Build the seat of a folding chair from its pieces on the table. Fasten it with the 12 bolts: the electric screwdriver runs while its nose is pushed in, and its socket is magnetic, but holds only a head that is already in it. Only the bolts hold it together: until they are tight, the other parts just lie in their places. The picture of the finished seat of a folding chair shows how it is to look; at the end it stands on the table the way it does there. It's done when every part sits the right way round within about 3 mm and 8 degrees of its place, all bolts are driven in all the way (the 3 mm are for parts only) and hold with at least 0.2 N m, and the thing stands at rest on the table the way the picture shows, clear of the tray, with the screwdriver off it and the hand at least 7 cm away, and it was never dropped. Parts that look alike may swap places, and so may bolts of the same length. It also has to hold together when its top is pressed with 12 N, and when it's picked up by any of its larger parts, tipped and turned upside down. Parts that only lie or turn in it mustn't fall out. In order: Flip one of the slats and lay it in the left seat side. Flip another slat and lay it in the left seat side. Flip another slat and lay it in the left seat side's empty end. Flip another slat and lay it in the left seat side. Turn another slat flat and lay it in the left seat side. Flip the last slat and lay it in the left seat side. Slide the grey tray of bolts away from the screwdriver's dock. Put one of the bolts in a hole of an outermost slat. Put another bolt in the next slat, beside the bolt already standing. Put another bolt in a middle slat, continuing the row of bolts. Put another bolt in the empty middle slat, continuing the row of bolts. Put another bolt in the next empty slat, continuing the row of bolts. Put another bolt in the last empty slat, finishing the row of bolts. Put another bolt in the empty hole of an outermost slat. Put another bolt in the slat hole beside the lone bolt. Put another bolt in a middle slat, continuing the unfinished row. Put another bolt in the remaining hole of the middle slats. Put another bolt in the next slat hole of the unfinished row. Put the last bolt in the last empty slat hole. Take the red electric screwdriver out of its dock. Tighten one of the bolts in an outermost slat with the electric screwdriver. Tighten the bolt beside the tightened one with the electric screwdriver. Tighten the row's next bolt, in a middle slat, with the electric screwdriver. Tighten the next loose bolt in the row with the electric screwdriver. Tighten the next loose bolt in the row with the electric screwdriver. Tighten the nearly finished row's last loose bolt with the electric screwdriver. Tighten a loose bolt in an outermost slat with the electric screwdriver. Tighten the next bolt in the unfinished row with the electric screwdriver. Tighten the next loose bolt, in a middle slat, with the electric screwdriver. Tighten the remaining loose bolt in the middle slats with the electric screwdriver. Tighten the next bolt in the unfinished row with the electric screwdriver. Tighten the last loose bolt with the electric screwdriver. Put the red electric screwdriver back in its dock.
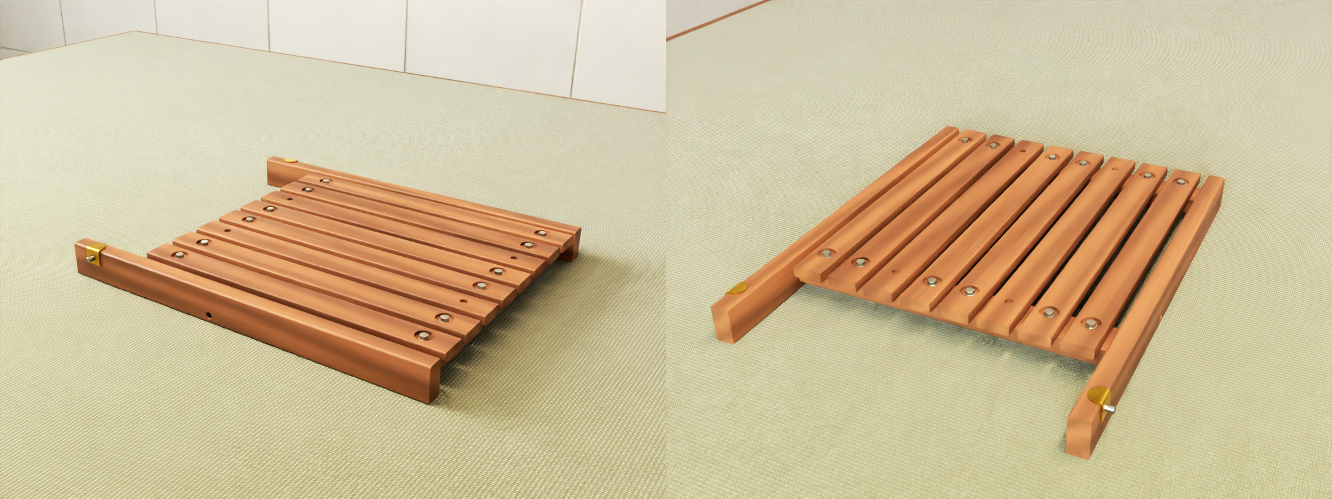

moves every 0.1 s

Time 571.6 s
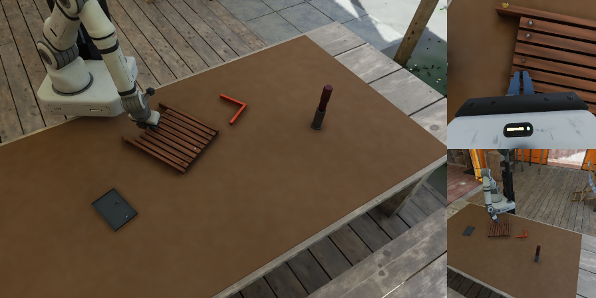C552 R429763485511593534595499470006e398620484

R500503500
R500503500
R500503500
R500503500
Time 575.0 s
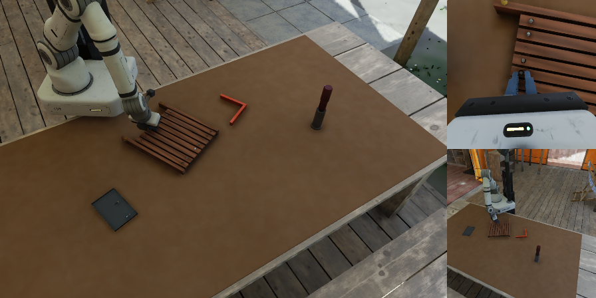C552 R429764485512593534595499470013e399621483

hold
hold
hold
hold
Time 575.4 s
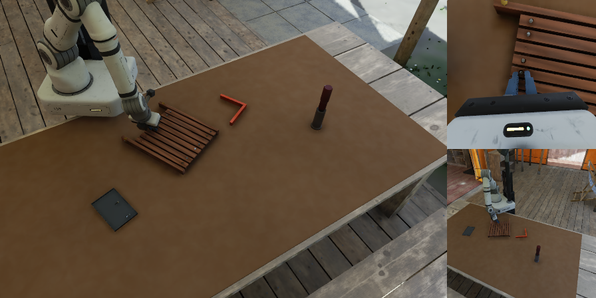C552 R429764485512593534595499470013e399621483

hold
hold
hold
hold
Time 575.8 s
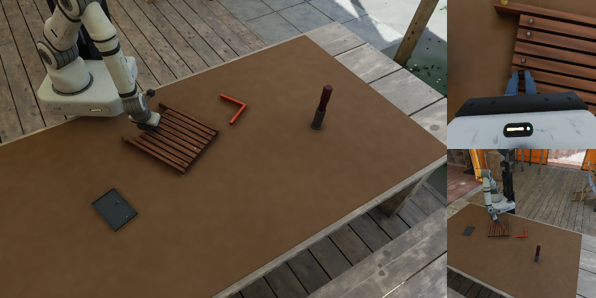C552 R429764485512593534595499470013e399621483

hold
hold
hold
hold
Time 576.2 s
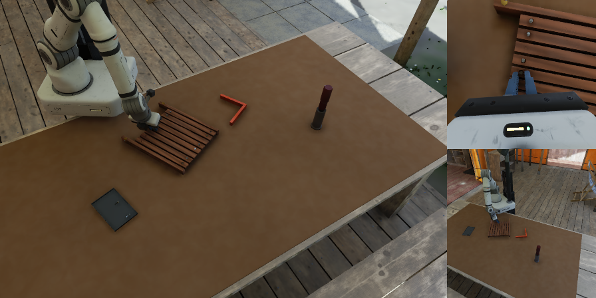C552 R429764485512593534595499470013e399621483

hold
hold
hold
hold
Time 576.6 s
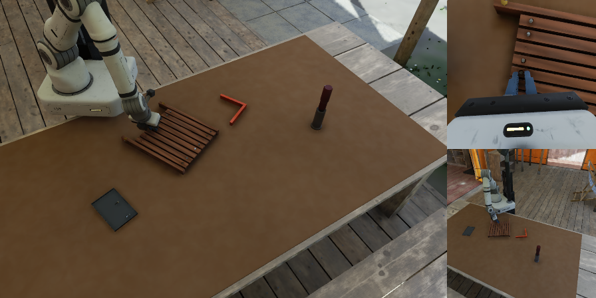C552 R429764485512593534595499470013e399621483

hold
hold
hold
hold
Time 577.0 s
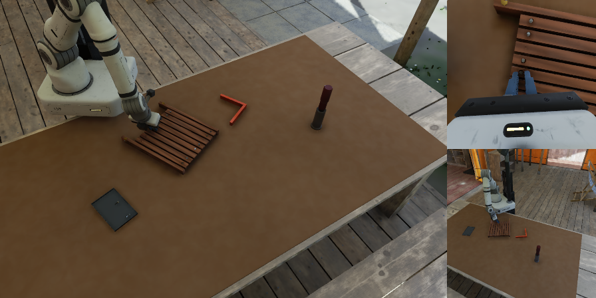C552 R429764485512593534595499470013e399621483

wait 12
R500497499
R499488497499500500500
R498482491497502501500
R495487480491504503500
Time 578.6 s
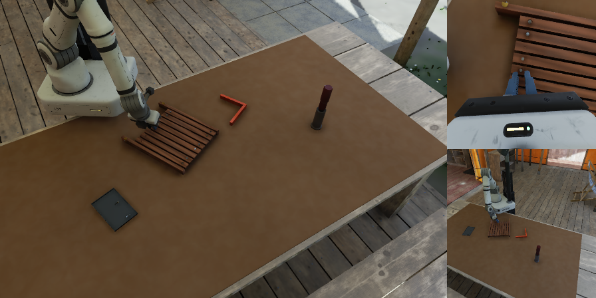C552 R429760483511594532595499469013e396618485

R493495470486506505500
R492500464484507507500
R492500465485507506500
R493500471488506505500
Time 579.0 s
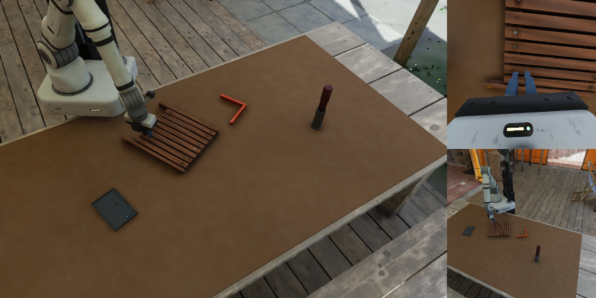C552 R426759470505599511592499460013e393616486

R494500478490505504500
R494500481491504504500
R495500482492503504500
R495500482492503504500
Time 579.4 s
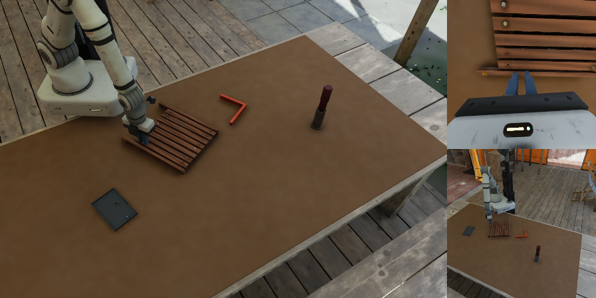C552 R423759461500600498589499455013e393616486

R495500482492504505500
R495500481492504505500
R494500479491504505500
R492500473488505507500
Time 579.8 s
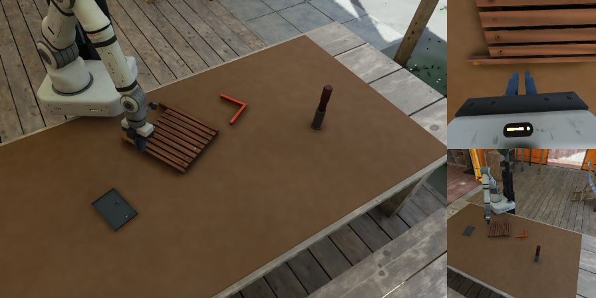C552 R421759453493599486587499450013e394617485

R491499467486507509500
R491498463485508509500
R489498463485508510500
R489498464485507510500
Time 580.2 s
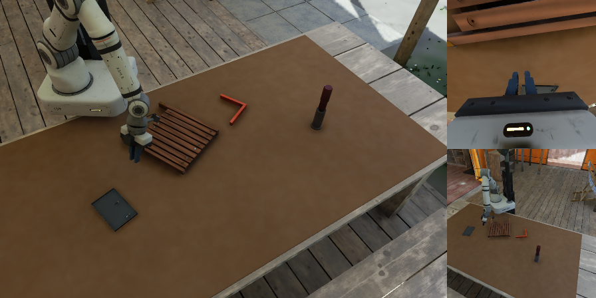C552 R417759438478592468581499441013e398621482

R490498464485507511500
R489499464486507512500
R489500464486507512500
R489500465487508512500
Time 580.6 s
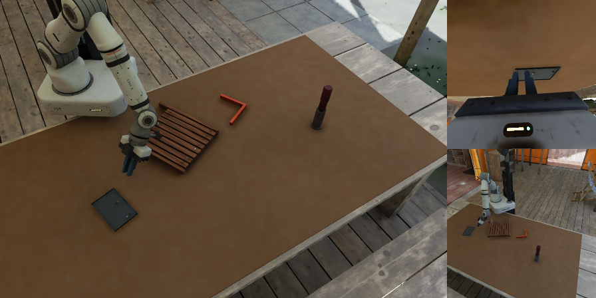C552 R412758423460579454575499434013e403629476

R489500466487508512500
R489501466487507513500
R489503467488507513500
R489507470489507512500
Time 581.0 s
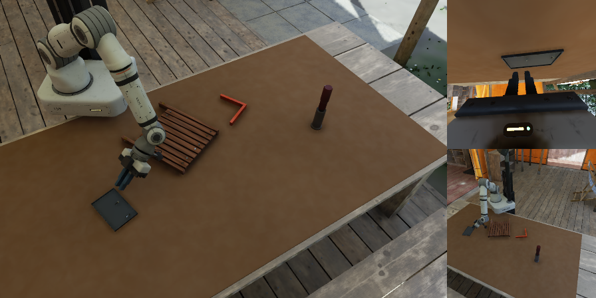C552 R408759408442561447567499426013e409641468

R491512476491505510500
R495517486495503506500
R498516494498501503500
R499509498
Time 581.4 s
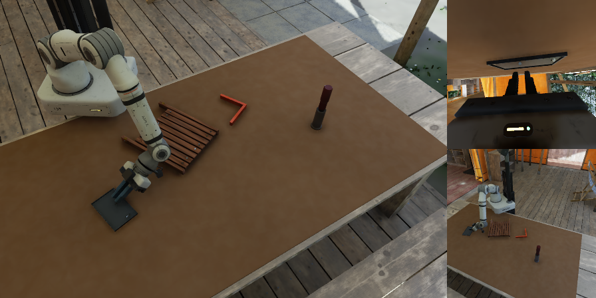C552 R406765401433551445563499422013e413653463

R500503500
hold
hold
hold
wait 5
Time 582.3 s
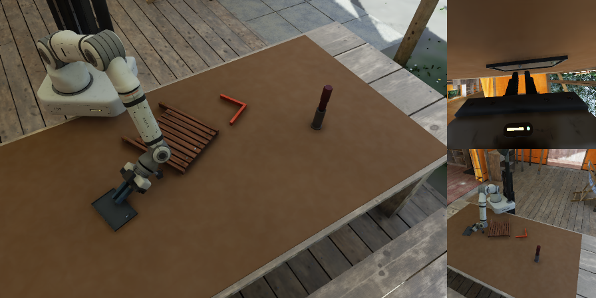C552 R406766401433550445563499423013e413653462

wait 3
R500502500500499500500
R500504501500497500500
R499505501500496500500
R499505501500497500500
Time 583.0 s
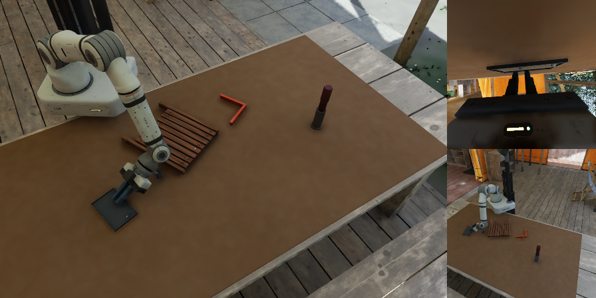C552 R406767401435550443566499425013e413654462

R500505501
R501504500
R500503500
R499504500
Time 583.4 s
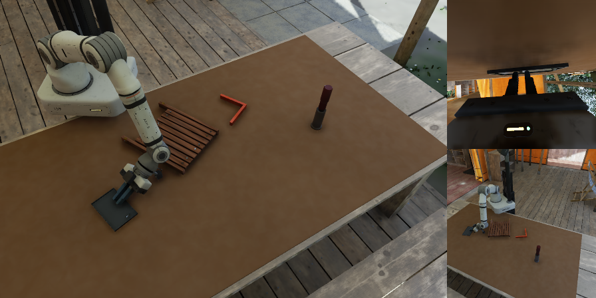C552 R406769402436550442567499425013e414655462

R500504500
R500500500
hold
hold
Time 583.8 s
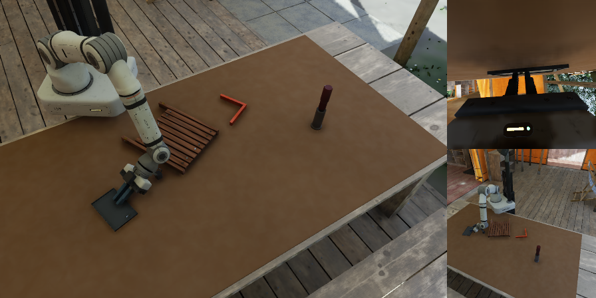C552 R406769401436550442567499425013e414655462

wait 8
R500500500500500500487
hold
hold
hold
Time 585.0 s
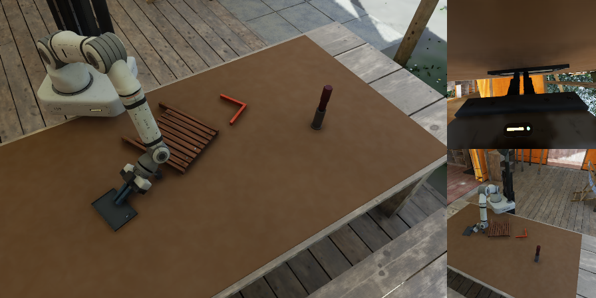C552 R405769402436550442567499425007e414655462

hold
hold
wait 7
R500498500
R500489502501500499500
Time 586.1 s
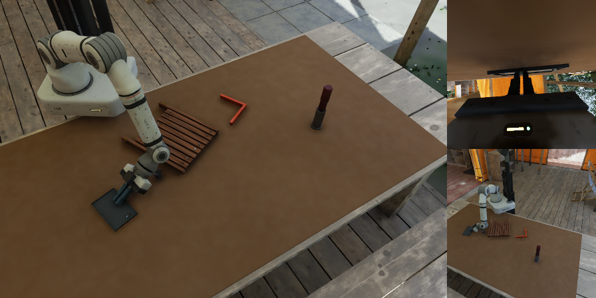C552 R406768402436551442567499425006e414655462

R501480506502499497500
R504480517506498493500
R507486527511497489500
R508491532513497487500
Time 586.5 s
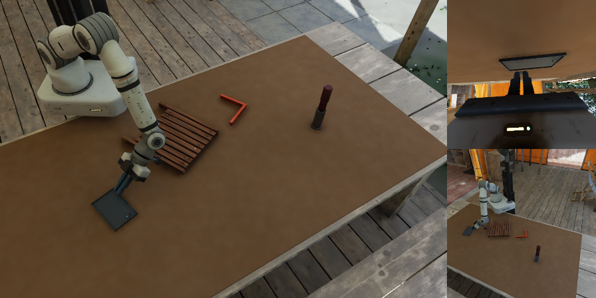C552 R408761410445564446569499428006e410643467

R508492533513497486500
R508493534514497486500
R508494534514497486500
R507496534515497486500
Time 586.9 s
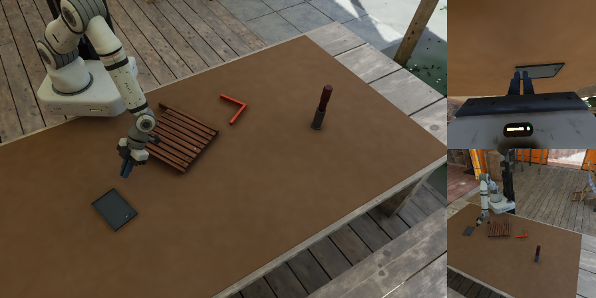C552 R411759424462582458572499431006e402629475

R506498534515497487500
R506500534515497487500
R506501535515497487500
R507500535515496487500
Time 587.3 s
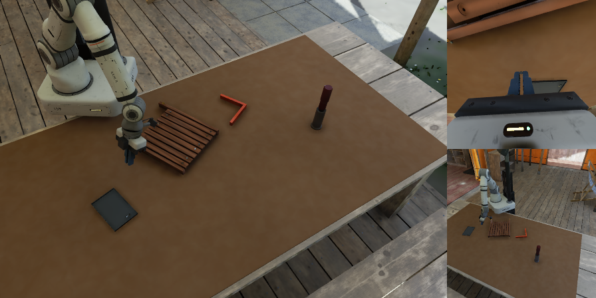C552 R413759439480595476576499434006e395620480

R507500532514496488500
R506500525512497490500
R505500520509498493500
R504500517508499494500
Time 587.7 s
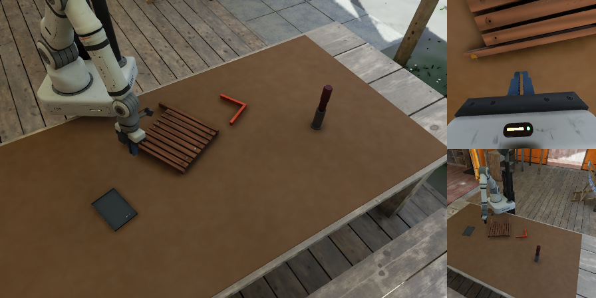C552 R416758449493599490578499438006e390616482

R504500517508499494500
R503499517508498494500
R503498518508498494500
R504498518508498494500
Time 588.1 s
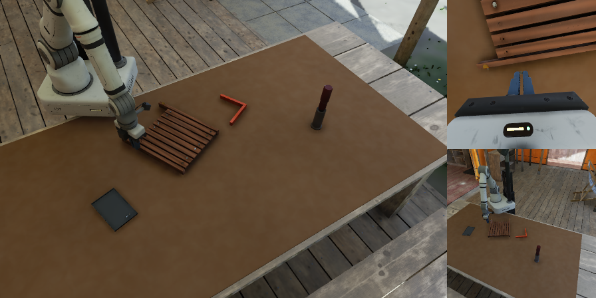C552 R417758457502600502579499439006e388615482

R504498519509498494500
R506496525512497492500
R507495531514497490500
R507498531514497489500
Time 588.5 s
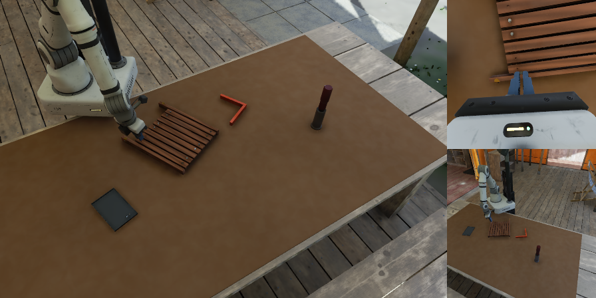C552 R420756468514597519582500442006e386614482

R507503527513497491500
R505510517509498494500
R502513507504499497500
R500509502
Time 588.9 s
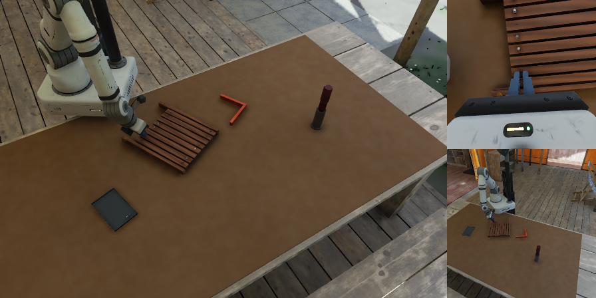C552 R422760474520593530583500444006e389617478

hold
hold
hold
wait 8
R499503501
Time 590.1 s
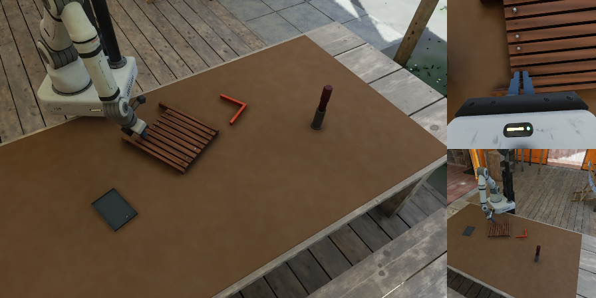C552 R422761474520593530583499444006e389618478

R499505501
R499505500
R499504500
R500504500
